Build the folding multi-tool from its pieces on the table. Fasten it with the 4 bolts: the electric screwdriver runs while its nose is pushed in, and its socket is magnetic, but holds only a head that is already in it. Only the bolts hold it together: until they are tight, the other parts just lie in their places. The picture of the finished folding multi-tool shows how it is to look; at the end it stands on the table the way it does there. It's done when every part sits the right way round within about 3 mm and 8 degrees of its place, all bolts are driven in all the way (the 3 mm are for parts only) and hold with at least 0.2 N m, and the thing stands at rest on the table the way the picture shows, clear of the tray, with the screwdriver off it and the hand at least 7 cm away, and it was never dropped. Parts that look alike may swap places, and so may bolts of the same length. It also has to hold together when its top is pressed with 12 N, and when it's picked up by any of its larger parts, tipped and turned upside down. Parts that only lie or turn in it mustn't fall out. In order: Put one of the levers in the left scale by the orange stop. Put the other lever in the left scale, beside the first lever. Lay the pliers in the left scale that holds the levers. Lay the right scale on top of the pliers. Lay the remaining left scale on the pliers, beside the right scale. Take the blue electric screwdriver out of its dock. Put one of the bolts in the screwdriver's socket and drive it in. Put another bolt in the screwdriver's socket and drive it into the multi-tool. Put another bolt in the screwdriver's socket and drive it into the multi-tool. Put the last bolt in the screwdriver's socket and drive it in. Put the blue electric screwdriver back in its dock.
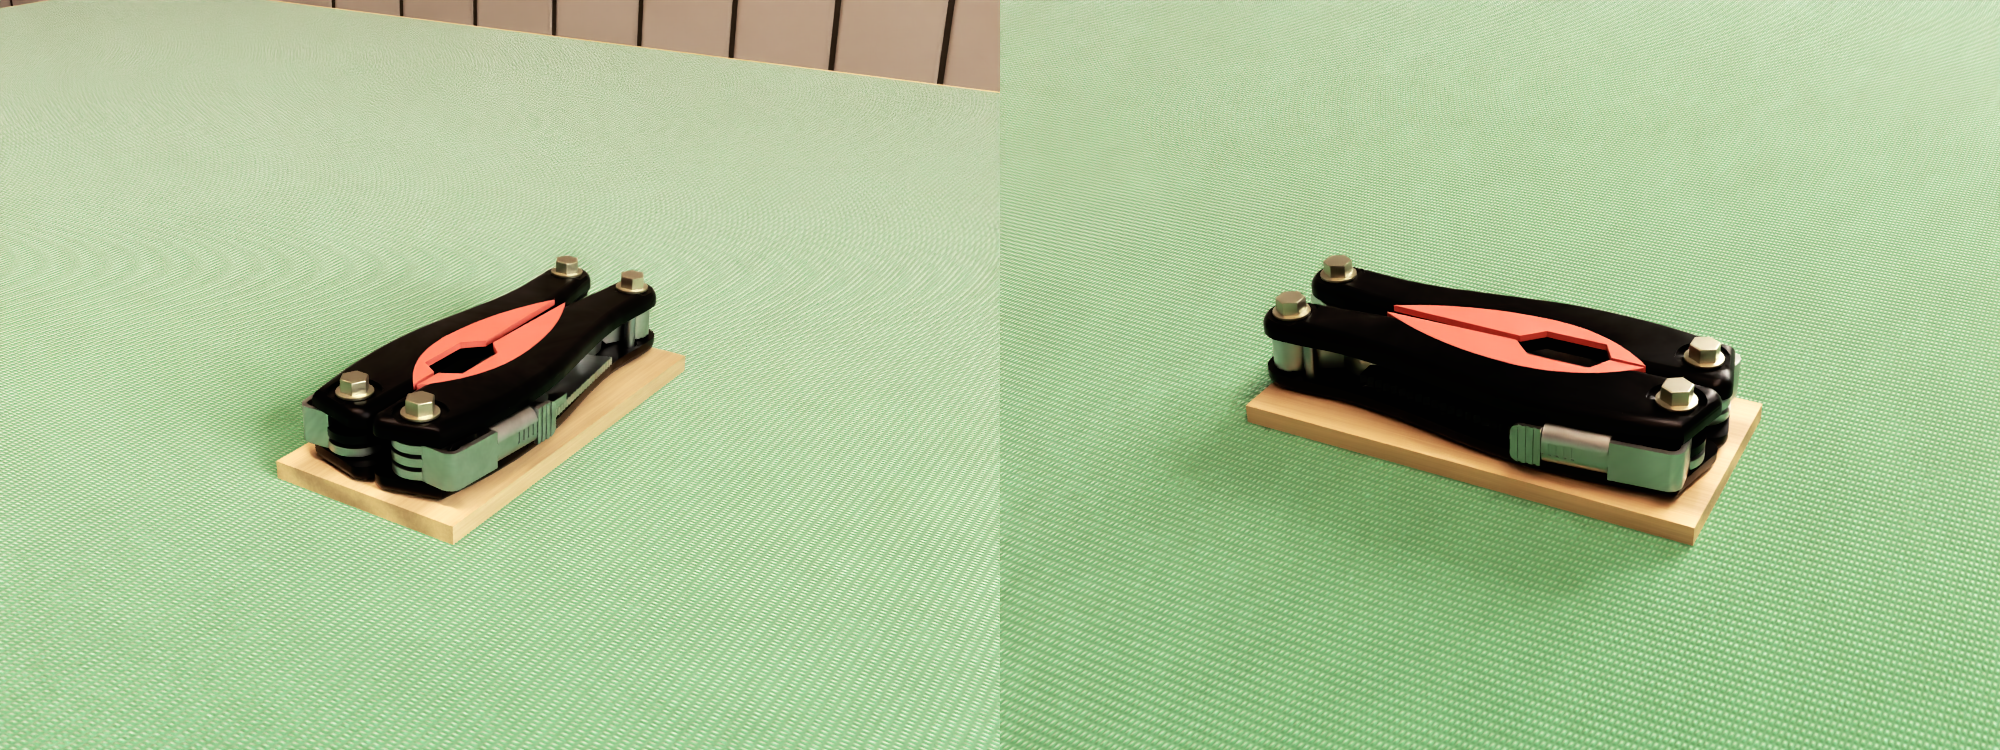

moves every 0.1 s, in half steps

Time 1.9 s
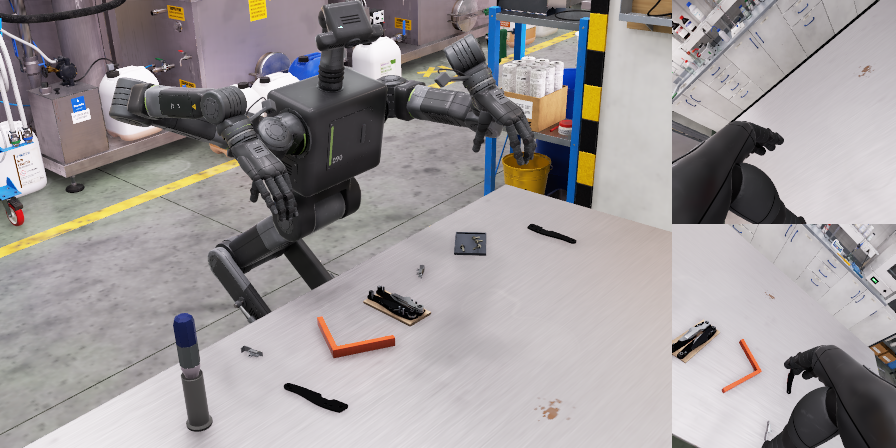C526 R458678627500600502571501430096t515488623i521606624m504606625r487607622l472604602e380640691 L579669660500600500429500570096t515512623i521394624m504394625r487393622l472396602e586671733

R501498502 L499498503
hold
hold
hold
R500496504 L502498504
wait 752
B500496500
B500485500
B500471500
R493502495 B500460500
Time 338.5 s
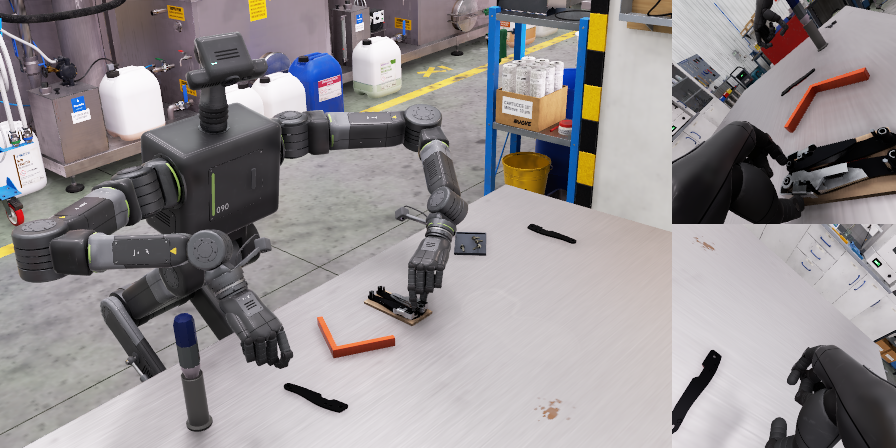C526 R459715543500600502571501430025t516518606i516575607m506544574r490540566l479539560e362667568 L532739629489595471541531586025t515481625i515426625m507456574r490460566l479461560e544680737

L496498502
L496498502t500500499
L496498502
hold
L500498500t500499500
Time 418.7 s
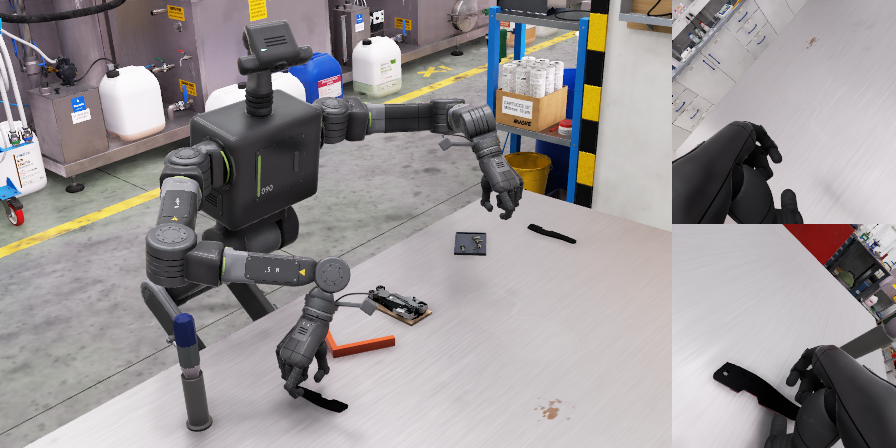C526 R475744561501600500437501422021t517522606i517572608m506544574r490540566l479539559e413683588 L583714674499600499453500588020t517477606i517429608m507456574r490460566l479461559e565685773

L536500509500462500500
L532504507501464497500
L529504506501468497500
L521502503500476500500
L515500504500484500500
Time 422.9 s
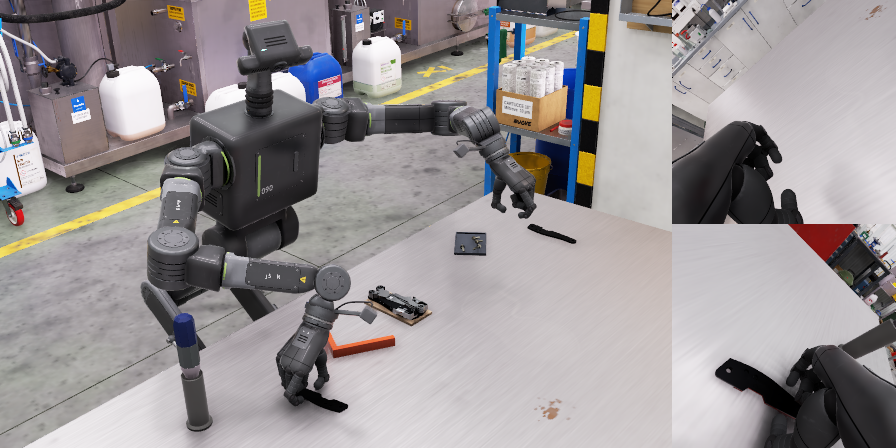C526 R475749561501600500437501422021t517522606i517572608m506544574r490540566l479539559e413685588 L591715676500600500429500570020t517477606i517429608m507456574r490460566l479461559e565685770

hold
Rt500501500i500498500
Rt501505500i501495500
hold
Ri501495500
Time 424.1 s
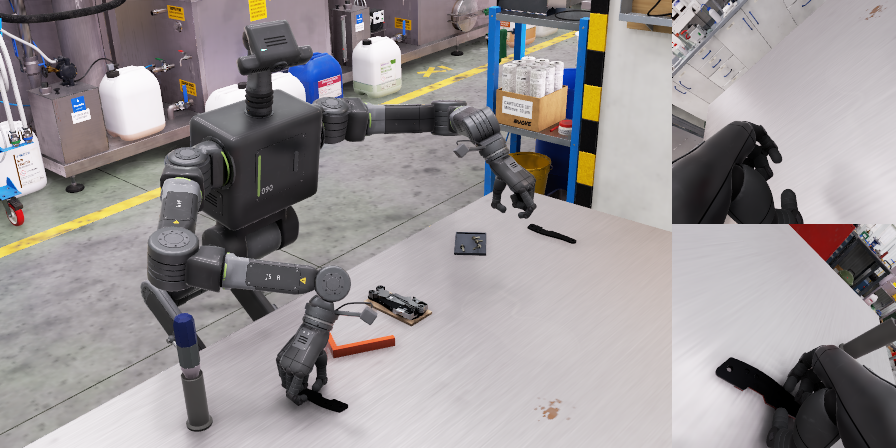C526 R475749561501600500437501422010t517529606i518563608m506544574r490540566l479539559e413686588 L591715676500600500429500570020t517477606i517429608m507456574r490460566l479461559e565685770

Rt501508496i502490495l501500497
Rm500500497r500500497
Rt501509497i502490496m500500497r500500497l501501497
Rm500500497r500500497
Rm500500497r500500497l500500498
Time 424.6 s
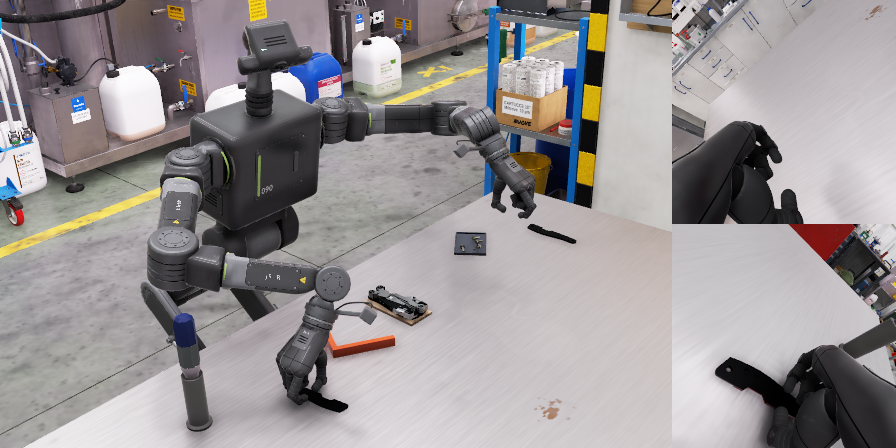C526 R475749561501600500437501422008t517529607i518562608m507544569r490540561l479540555e413686588 L591715676500600500429500570020t517477606i517429608m507456574r490460566l479461559e565685770

Rt501509496m500500497r500500497l500500498
Rm500500497l500500498
Rm500500497r500501497l500501498
Rm500500497l500501498
Rm500501498
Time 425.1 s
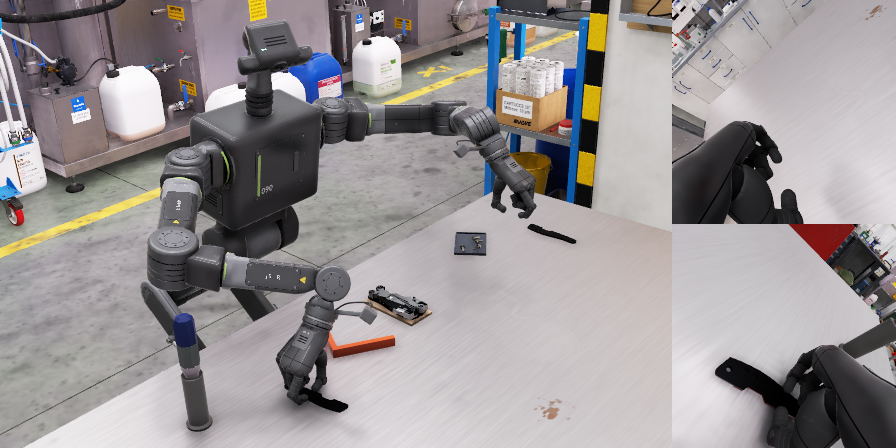C526 R475749561501600500437501422008t518530607i518562608m507544564r490541558l478541552e413686588 L591715676500600500429500570020t517477606i517429608m507456574r490460566l479461559e565685770

Rm500501498r500501499l500501499
Rl500501499
Rr500501499
Rr500501499
hold
Rr500502499
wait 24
Rt501508496
hold
Ri502489495
hold
hold
hold
hold
hold
hold
hold
hold
hold
L498498501499502498500t500501500i500499500
R500492500e504490498 L496498495497504499500
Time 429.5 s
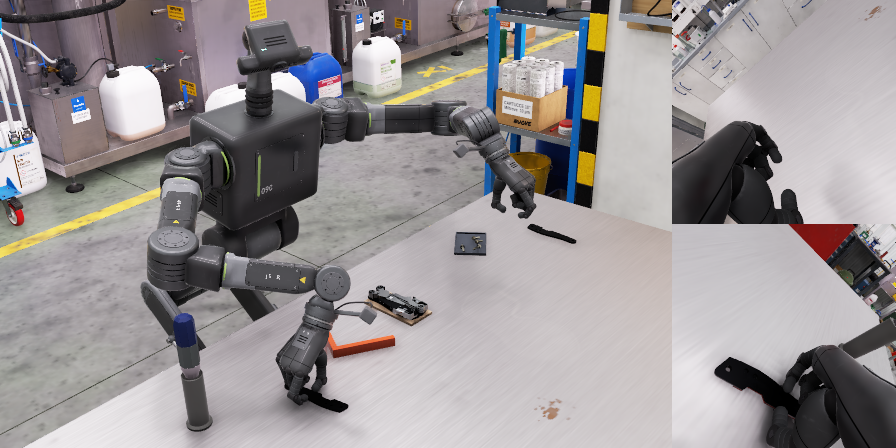C526 R475749561501600500437501422009t518530607i519562608m507545563r490543556l478542551e413686588 L591715676500600499429501571020t517478606i517428608m507456574r490460566l479461559e565685770

R501484502 L491496491493508499500e500496504
R500468509505500496500 L485492483487514500500
R497458517509500491500 L479488479482518500500
R496448529515500486500 L472490474479524501500
R497450539521502483500 L469490468474528501500
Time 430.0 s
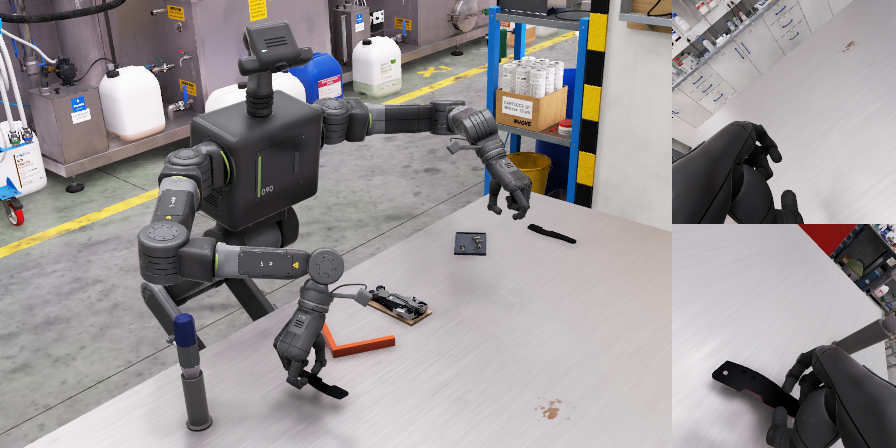C526 R475740565508599508437511423009t518529607i519562608m507545563r490543556l478542551e410682588 L587713669499599486441511580021t517478606i517428608m507456574r490460566l479461559e565686773

R501450548527502478500 L470492466471530500500
R505454553530502475500 L470490466471528500500
R510456557532502474500 L467488465471528500500
R513460558532502474500e470490503 L467486463471530500500
R517462558532502474500 L468488462471530500500
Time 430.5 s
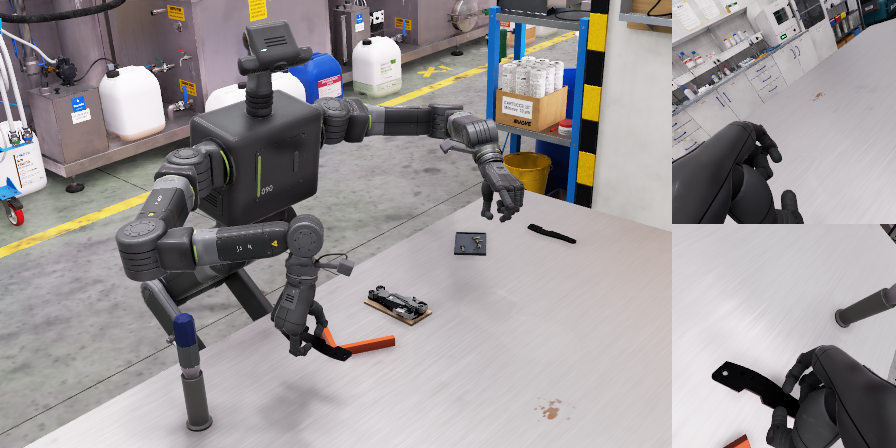C526 R478729580529590532442543431008t518529608i519561608m507545563r490543556l478542551e401680588 L579710659492593464463531587021t517478606i517428608m507456574r490460566l479461559e563689775

R522462556532502474500t501509495i501491495 L471492463472530502500
R529464555532502474500 L473496462472530502500
R531464551531500472500 L475492461471528500500
R534466548531500472500t500509495 L473492462471528500500
R537468544532502474500 L470490461471528500500
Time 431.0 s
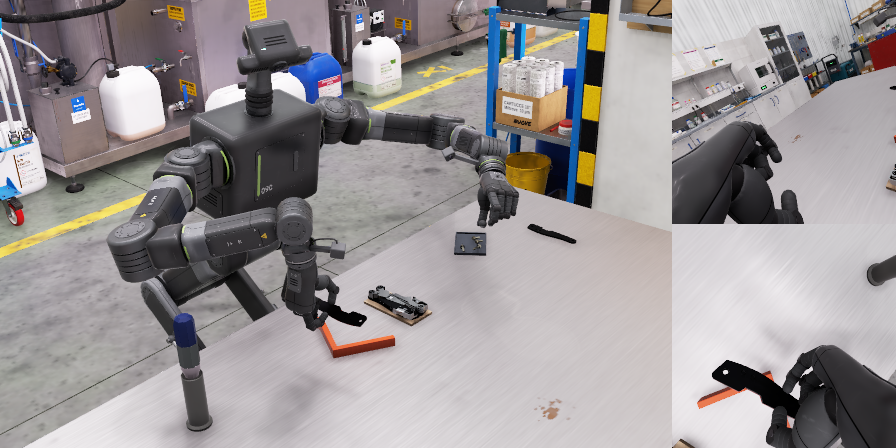C526 R487719594549569553455572447008t518530608i519561608m507545563r490543556l478542551e398680589 L571709649479582446484552584021t517478606i517428608m507456574r490460566l479461559e563696771

R541470544532502474500 L468492462471530500500
R545476547532502474500 L471492463473530500500
R548478545531502472500 L471494463473530500500
R552480544531502472500e511516499 L471494463471530500500
R555482540532502474500 L471496463471530500500
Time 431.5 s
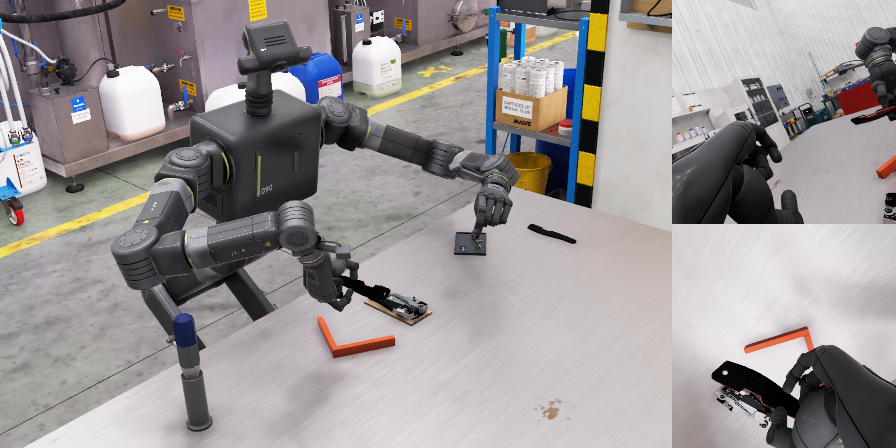C526 R500713605562540567473592471008t518530608i519561608m507545563r490543556l478542551e399684589 L564707638464567435505571571021t517478606i517428608m507456574r490460566l479461559e560710758

R557484539532502474500 L471496463471530500500
R559482540531502472500 L470494461473530500500
R561484539531502472500 L469494459474528501500e481524418
R567486537531502472500 L471492458473528500500
R568492531530502475500 L473494462473528500500
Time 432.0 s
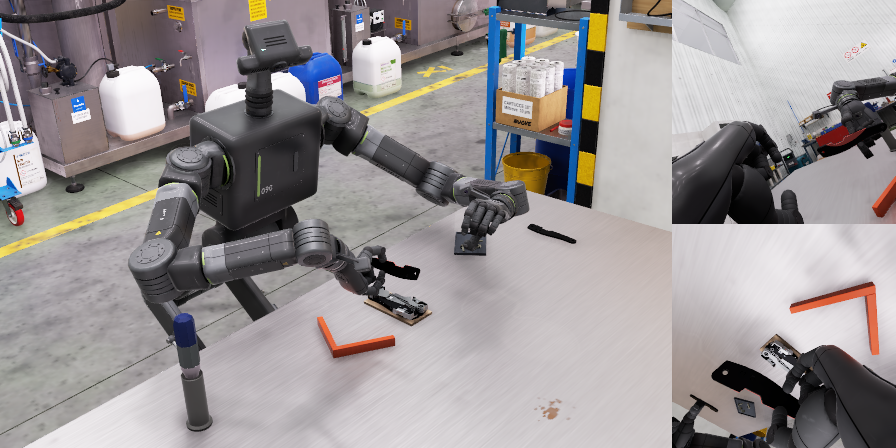C526 R516708615569505572495600498008t518530608i519561608m507545563r490543556l478542551e406692589 L556705628446551433520585549021t517478606i517428608m507456574r490460566l479461559e555719739

R571498528530502475500 L470496461476526501500
R570500522531502472500 L468500460480522501500
R570504515531502472500 L469504464487514500500
R568506512530502475500 L475506470491510500500
R563504507526504476500 L482506480
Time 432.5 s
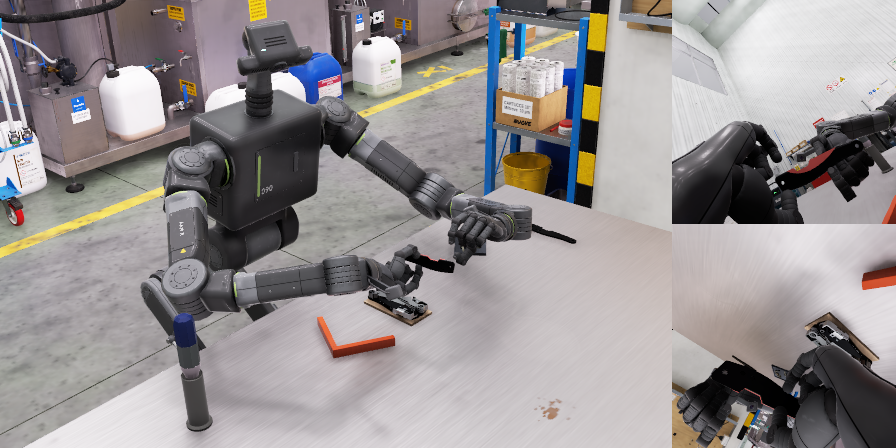C526 R534708618567470568518595524008t518530608i519561608m507545563r490543556l478542551e419706594 L549706619436542435526591533021t517478606i517428608m507456574r490460566l479461559e550720722

R553504504522504481500 L488504488
R537504502515502486500t501509494i501492496
R523504502511500490500
R510502502
R503500501502502499500i501491496
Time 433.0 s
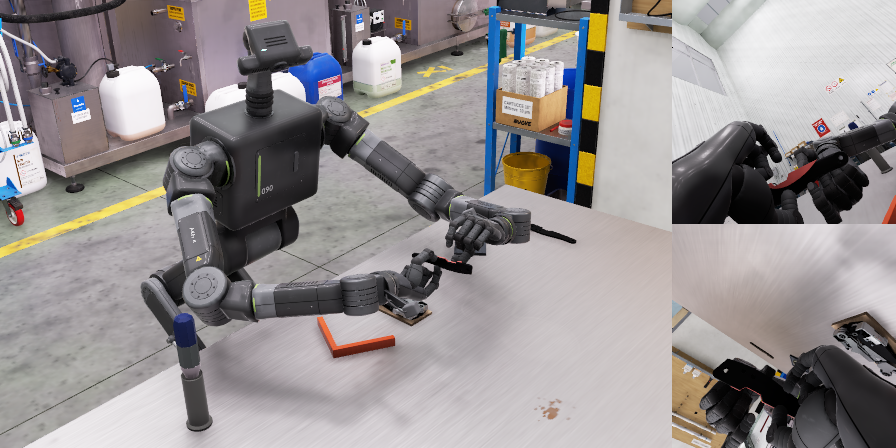C526 R541709618564457564527590534008t519530607i519562608m507545563r490543556l478542551e427713599 L548707618436542436526591533021t517478606i517428608m507456574r490460566l479461559e549720720

Rt500508495
hold
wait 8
Rt499508495
hold
hold
